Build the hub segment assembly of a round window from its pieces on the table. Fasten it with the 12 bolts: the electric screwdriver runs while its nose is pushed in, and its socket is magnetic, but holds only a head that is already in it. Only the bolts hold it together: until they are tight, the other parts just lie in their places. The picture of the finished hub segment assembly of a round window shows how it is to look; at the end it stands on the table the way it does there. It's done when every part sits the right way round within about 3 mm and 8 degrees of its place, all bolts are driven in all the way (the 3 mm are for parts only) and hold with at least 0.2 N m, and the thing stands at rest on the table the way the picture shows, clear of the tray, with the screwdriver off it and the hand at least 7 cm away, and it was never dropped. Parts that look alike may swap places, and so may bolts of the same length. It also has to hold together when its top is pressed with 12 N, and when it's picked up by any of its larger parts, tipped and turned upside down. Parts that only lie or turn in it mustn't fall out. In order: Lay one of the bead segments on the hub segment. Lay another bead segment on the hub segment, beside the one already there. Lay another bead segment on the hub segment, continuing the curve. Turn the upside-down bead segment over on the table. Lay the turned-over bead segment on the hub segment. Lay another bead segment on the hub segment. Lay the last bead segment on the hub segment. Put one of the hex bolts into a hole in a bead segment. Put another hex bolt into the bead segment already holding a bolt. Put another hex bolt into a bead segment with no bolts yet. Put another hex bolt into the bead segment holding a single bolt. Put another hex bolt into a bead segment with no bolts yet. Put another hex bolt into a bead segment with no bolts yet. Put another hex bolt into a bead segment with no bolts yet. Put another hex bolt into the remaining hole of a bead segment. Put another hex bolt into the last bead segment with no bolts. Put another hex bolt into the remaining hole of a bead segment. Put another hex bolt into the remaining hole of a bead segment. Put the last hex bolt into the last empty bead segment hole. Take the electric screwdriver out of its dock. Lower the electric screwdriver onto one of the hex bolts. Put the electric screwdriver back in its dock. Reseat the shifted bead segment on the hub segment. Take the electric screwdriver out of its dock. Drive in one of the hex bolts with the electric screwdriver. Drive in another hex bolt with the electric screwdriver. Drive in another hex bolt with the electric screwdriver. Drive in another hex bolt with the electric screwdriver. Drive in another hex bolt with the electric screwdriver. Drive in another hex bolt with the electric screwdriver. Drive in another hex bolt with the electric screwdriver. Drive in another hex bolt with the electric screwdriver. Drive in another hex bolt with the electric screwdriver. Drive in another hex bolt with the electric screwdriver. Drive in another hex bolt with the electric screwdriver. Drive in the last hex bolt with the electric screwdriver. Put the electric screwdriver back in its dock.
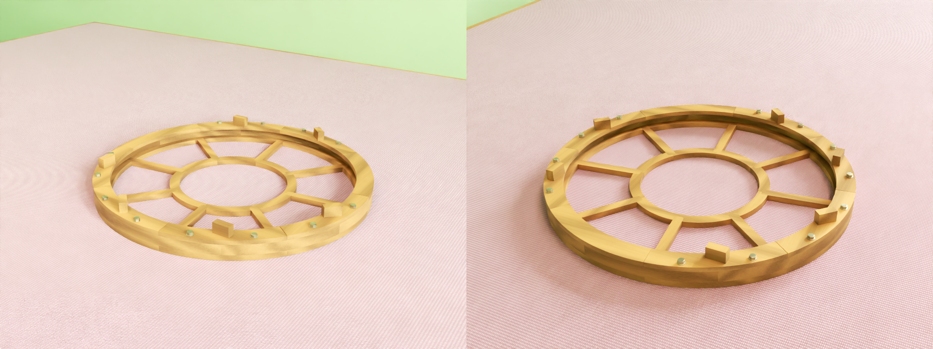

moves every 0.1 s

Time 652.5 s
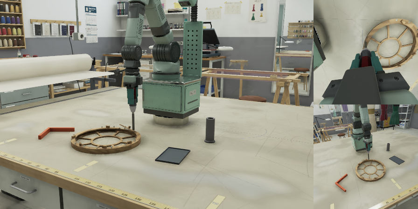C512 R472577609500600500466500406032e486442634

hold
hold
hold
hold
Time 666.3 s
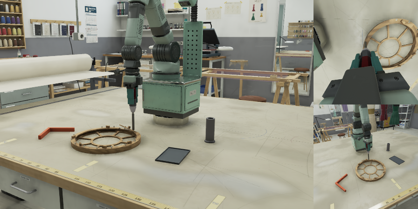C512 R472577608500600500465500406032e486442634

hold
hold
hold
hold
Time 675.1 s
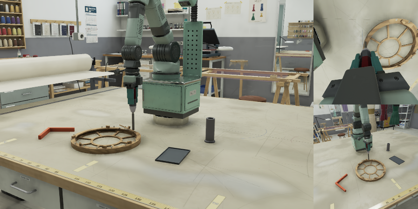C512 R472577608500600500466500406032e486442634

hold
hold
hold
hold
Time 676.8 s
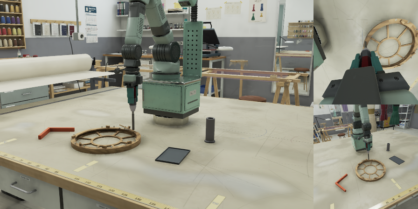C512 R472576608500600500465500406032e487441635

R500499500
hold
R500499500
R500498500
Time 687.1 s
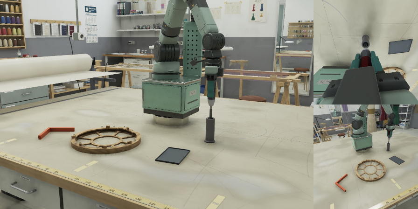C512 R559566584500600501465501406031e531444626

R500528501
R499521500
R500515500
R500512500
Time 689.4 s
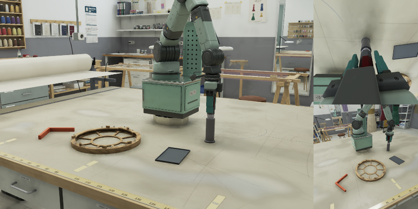C512 R559581584500600500465500406050e536451617

hold
R500498500
R500491500
R500482500
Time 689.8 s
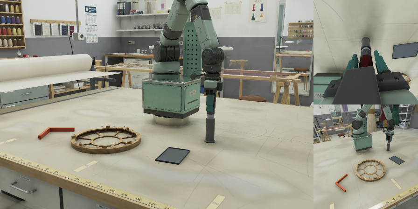C512 R559578584500600500465500406050e535450618

R500470500
R500461500
R501457500
R501458500
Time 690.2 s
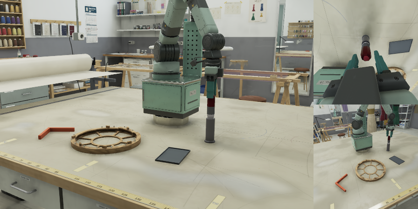C512 R559562584500600500465500406050e530443627

R500462500
R499469501
R499477500
R500485500
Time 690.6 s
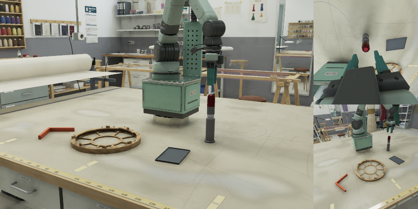C512 R559550584500600500465500406050e526438635

R500493500
hold
hold
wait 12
R499499500
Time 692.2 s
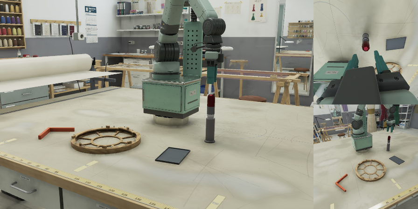C512 R559549584500600500465500406050e526437636

R495494501500502500500
R487490502500504500503
R472496504500507500500
R459506505499510500493
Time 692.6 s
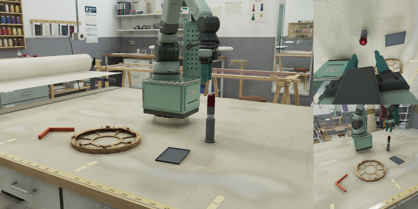C512 R551547585500600500458500409053e523435639

R452515507499513501500
R452520507500513501488
R451523508500513501500
R451524508499513501495e492502493
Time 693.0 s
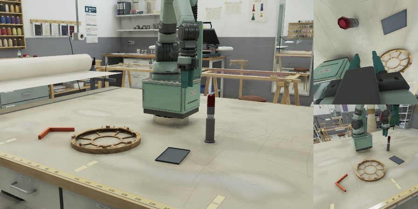C512 R530556588499600500442499419034e518435640

R452525507499513501500
R453526507500513501495
R453526508500513501500
R452527510499513501497
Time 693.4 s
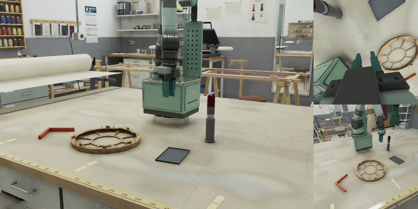C512 R510567592498600499428498431026e513437634

R453526511499512501500
R453526512500512501500
R452526513500513501500
R453526514499513501500
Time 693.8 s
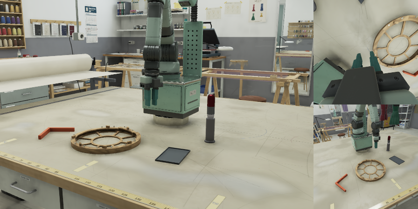C512 R491578597497600499416497445026e503442626

R454527516499513501500
R457527519500513501500
R461527523500512501500
R465528525500512501500
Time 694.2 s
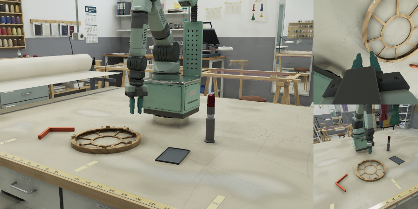C512 R473589606496600500408496461026e488450620

R471531523500510501500
R477533517500507501500
R486528510500504501500
R493520505
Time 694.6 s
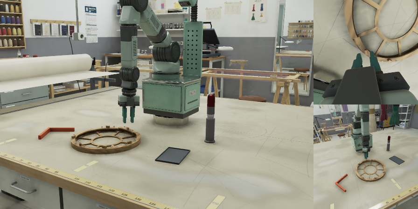C512 R465602612495600500405495470026e475461614

R498510501
hold
R500500500
R500500500500501500500
hold
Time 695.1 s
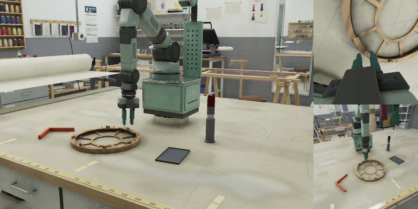C512 R465603612495600500405495471026e473463613

hold
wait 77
R500501500500500500496
R500504500
R500506500500500500492
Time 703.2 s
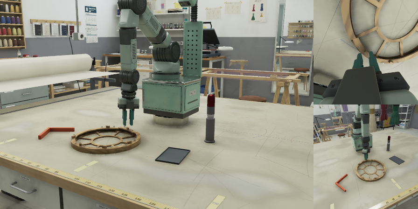C512 R465605612495600500404495471018e473464612

R500507501
R500507500
R500507500
R500506500
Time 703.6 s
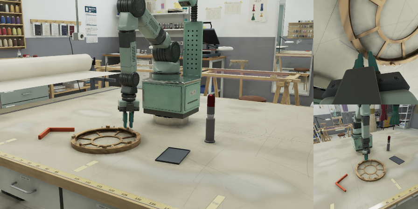C512 R465607612495600500404495471018e472467610

R499505500
R499504500501500500503
R500503500
hold
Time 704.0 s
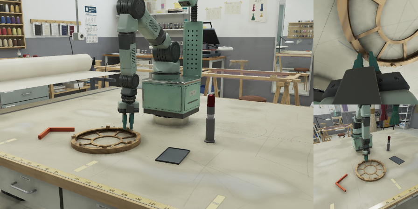C512 R465609612495600501404496471021e472469609

R500501500500500500494
R500500500500500500479
hold
hold
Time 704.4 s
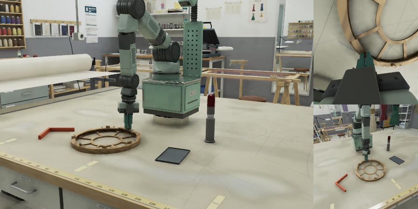C512 R465609612495600501404495471007e472469609

hold
hold
hold
hold
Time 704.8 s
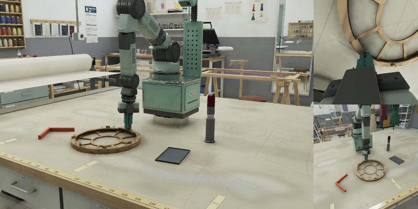C512 R465609612495600501404495471007e472469609

hold
hold
hold
hold
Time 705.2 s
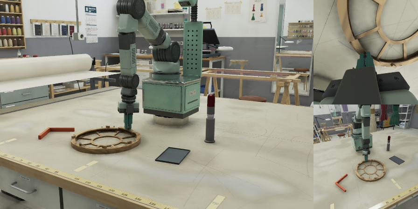C512 R465609612495600501404495471007e472469609

hold
hold
hold
hold
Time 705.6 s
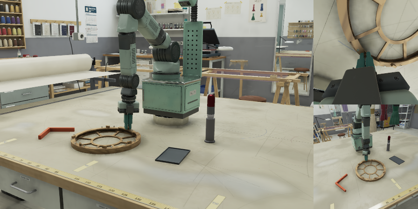C512 R465609612495600501404495471007e472469609

R500499500
R500498500
R500497500
R500496500
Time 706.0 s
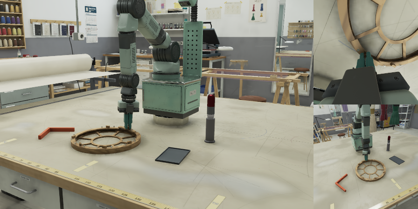C512 R465608612495600501404495471007e472468609

R500496501
R501496501500499499500
hold
R501498500499498498500
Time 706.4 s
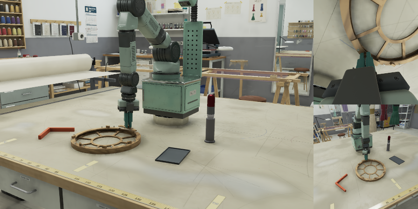C512 R465607612496600501405496470007e472467611

R501500500499497497500
R502500500500497497500
R502501500500498498500
R501500500500498499500
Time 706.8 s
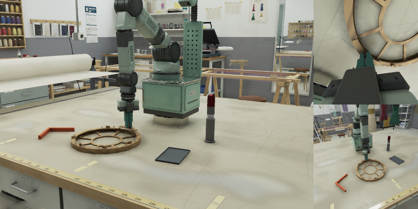C512 R466607612499600500406500466007e469466613

R500501500500499499500
hold
hold
hold
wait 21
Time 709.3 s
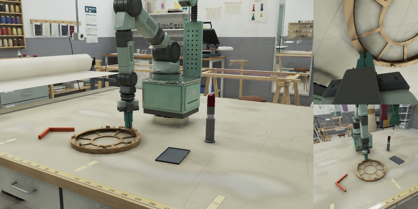C512 R466607612500600500406500466007e468467614

hold
hold
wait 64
R500501501
hold
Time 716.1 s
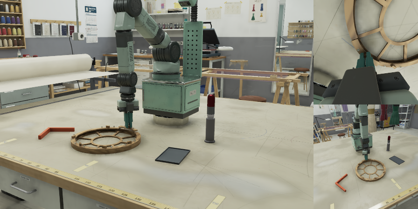C512 R466607613500600500406500466007e468467614

R500502500
hold
hold
R500500500
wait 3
R500501500
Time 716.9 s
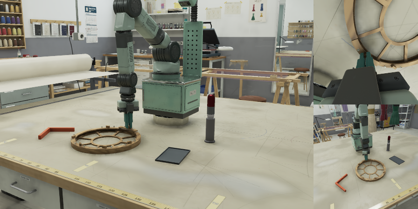C512 R466608613500600500406500466007e468467613

hold
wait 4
R500501500
hold
hold
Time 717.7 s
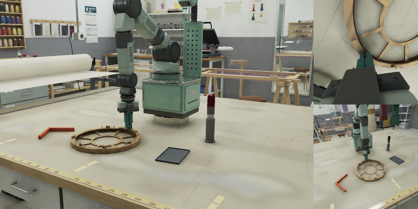C512 R466608612500600500406500466007e467468613

hold
hold
hold
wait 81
R500500500501500500500
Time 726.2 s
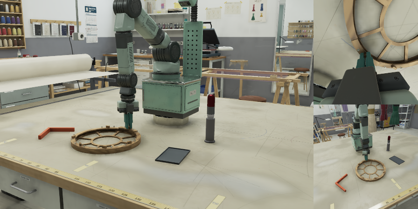C512 R466608612500600500406500466007e467468613

R501501501
hold
hold
hold
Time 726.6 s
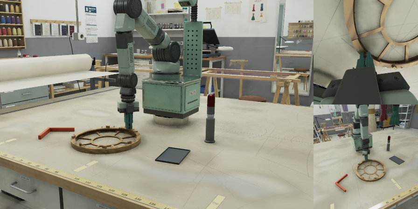C512 R466608613500600501406501466007e468468612

hold
R500501500
hold
hold
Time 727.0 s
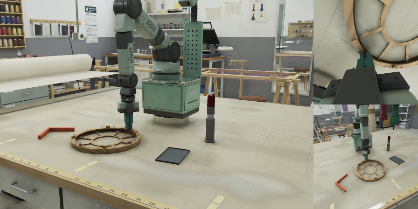C512 R466609613500600501406501466007e468468612

hold
R499501499
hold
R500501500
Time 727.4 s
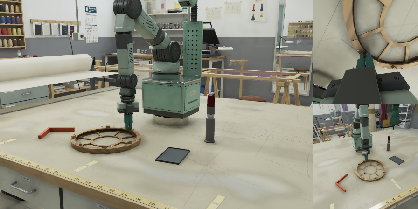C512 R466609613500600501406501466007e467469612

hold
hold
hold
hold
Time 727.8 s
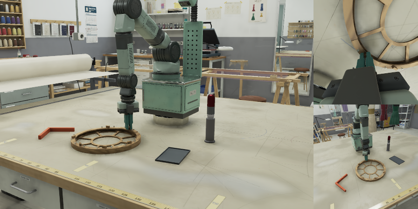C512 R466609613500600501406501466007e467469612

hold
hold
hold
hold
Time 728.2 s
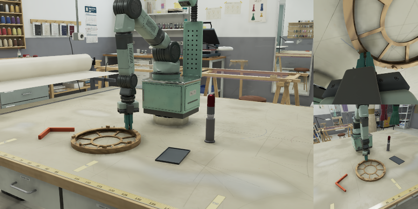C512 R466609613500600501406501466007e467469612

hold
hold
hold
R500501499
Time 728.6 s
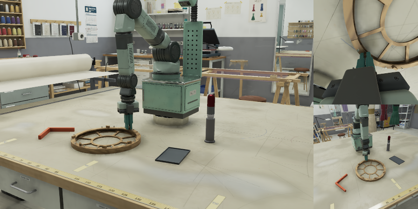C512 R466609613500600501406501466007e467469612

hold
R500501500
hold
R500501500
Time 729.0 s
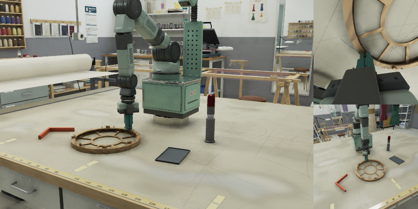C512 R466610612500600501406501466007e467469612

R500501500
R500501500
R500502500
hold
